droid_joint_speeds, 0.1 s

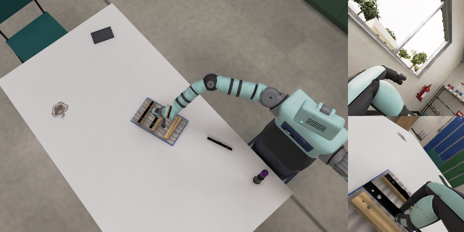R joints 79 79 -106 63 87 -58 108, 528 -640 79, -1 -1 -100, 30 -95 1, 0, tips 13 30 104, 14 45 105, 6 38 55. L joints -11 31 76 65 145 -68 12, 205 746 167, 96 -27 11, -26 -96 -13, 81, tips 13 10 103, 18 -89 104, 4 -90 105. Torso joints 219. Base. Camera 821 -7 1909, -19 -29 -94, -76 65 -5

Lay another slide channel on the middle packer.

[0.00, 0.00, 0.00, 0.00, 0.00, 0.00, 0.00, 1.00, 0.000, 0.000, 0.000, 0.000, 0.000, 0.000, 0.000, 0.000, 0.000, 0.00, 0.00, 0.00, 0.00, 0.00, 0.00, 0.00, 0.00, 0.000, 0.000, 0.000, 0.000, 0.000, 0.000, 0.000, 0.000, 0.000, 0.000, 0.000, 0.000, 0.00]
